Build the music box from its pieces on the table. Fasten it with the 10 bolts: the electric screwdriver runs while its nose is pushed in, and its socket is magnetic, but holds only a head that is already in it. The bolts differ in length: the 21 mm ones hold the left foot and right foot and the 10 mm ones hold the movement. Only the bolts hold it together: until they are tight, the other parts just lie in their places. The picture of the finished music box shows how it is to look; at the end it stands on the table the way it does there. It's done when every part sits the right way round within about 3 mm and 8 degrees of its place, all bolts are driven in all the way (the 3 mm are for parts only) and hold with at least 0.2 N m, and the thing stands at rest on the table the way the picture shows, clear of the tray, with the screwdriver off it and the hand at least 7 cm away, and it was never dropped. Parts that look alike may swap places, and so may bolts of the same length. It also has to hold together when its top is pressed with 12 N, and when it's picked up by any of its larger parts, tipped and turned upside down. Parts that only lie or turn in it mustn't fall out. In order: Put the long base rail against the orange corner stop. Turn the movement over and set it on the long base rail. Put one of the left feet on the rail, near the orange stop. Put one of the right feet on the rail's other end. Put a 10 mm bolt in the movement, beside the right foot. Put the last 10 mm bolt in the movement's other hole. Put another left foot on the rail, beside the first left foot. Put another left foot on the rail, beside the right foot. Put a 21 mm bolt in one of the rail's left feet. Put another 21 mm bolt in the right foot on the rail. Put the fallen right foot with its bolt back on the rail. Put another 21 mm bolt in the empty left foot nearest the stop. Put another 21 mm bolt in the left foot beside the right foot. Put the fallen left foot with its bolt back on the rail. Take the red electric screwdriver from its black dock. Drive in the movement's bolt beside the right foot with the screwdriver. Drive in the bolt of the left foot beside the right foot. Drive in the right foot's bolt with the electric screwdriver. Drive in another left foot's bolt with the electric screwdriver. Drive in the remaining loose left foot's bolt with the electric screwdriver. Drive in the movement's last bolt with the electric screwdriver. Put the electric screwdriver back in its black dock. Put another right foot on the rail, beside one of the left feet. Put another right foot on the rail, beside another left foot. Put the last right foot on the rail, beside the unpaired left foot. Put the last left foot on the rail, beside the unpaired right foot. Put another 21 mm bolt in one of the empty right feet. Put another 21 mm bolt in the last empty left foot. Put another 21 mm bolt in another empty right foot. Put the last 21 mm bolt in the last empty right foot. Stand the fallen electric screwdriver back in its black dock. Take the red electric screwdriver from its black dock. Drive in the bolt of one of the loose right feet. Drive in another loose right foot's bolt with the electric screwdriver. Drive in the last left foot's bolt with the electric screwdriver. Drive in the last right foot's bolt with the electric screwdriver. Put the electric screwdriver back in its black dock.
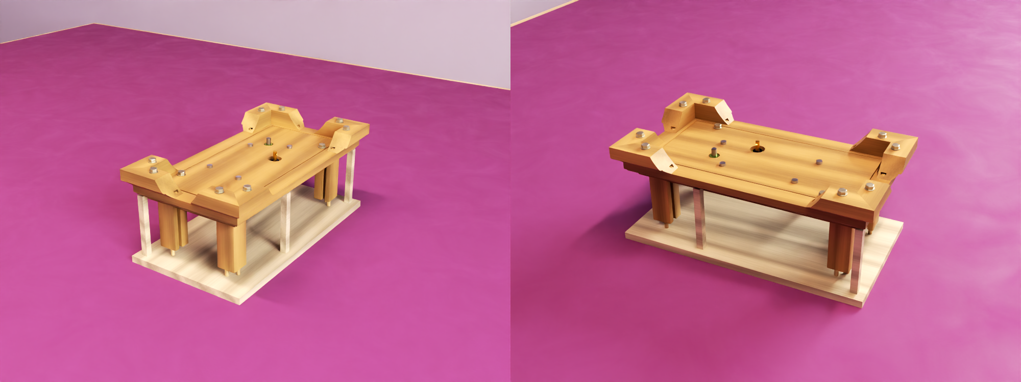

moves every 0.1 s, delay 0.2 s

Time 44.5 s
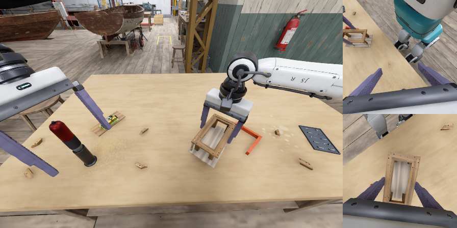C543 R543595320500600500420500560102e606528280 L445565288537591480450501413128e367514249

R514500497500483500500
R514500497500483500500
R513501497500482500500
R513501497500482499500
R513501498500483499500
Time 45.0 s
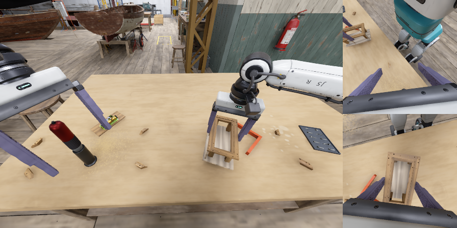C543 R551596319499600500405500530102e612530275 L445565288537591480450501413128e367514249

R513501498500483500500
R513501498500484500500
R511505498500486500500e507499492
R508510498500490500500
R505513499500494500500
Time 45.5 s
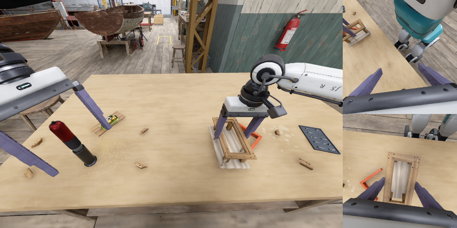C543 R557597318500600500400500499102e616530270 L445565288537591480450501413128e367514249

R502516500
R500514500
R500510500500500500500
R500507500
R500505500
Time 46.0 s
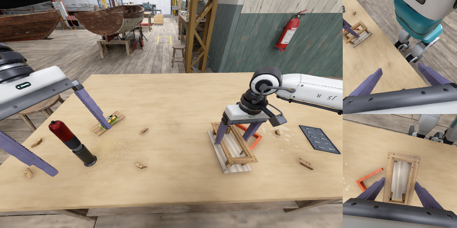C543 R559604317500600499400500493102e617533270 L445564288537591480450501413128e367514249

R500503500
R500502500
hold
R500501500
hold
hold
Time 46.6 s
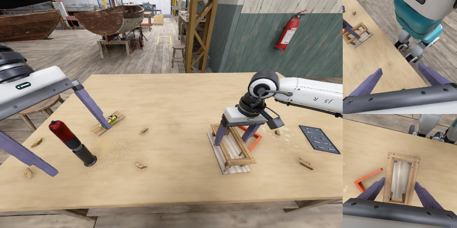C544 R557608318500600500400500493102e616536271 L444567288538591480451501413128e367516248

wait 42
R500501500500500500516
hold
hold
hold
L500500500500500500472
R500498500 L498502504500498501500
R500495500 L496505508499496502500
R499489500 L494510516498492504500
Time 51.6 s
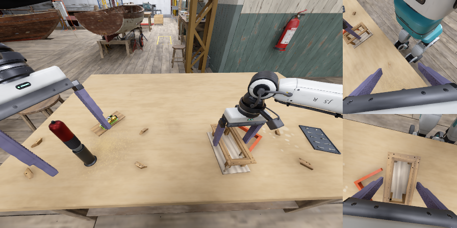C543 R559606317500600500400500493118e617533270 L445564288537591480450501413128e367514249

R499483499 L491513523498488506500
R497477496 L489516528498485507500
R494473491 L488517530498484508500
R490472483500502500500 L487518531499483508500e509493513
R487473477500503500500 L487518531499483508500
